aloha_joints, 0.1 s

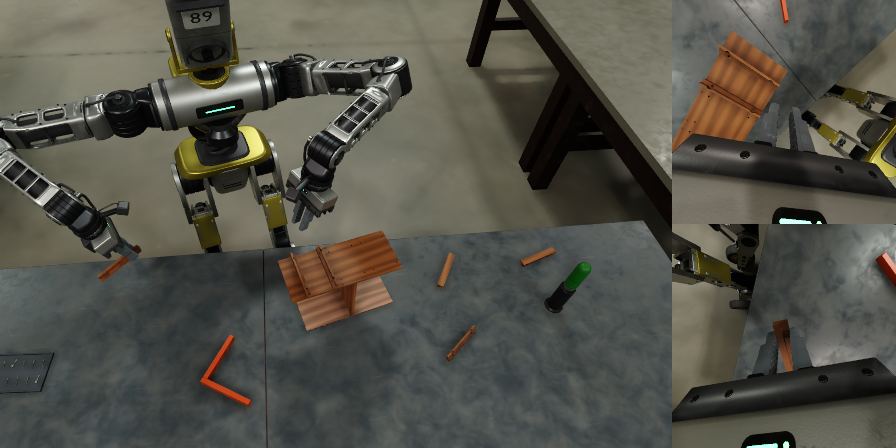R joints 81 96 -87 129 -76 73 -74, 294 -308 930, 1 35 -94, 97 21 9, 17. L joints 116 37 -106 97 -60 73 -14, 451 89 1055, 1 -30 -95, -94 -33 9, 16. Torso joints 399. Base. Camera 1083 -108 1880, -57 26 -78, 38 92 3
[2.024, 0.639, -1.844, 1.698, -1.056, 1.274, -0.246, 0.14, 1.407, 1.669, -1.520, 2.245, -1.326, 1.276, -1.283, 0.16, 0.399, 0.000, 0.000, 0.000]

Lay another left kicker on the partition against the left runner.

[1.987, 0.703, -1.749, 1.795, -1.062, 1.250, -0.529, 0.14, 1.436, 1.599, -1.465, 2.290, -1.246, 1.270, -1.411, 0.00, 0.399, 0.000, 0.000, 0.000]
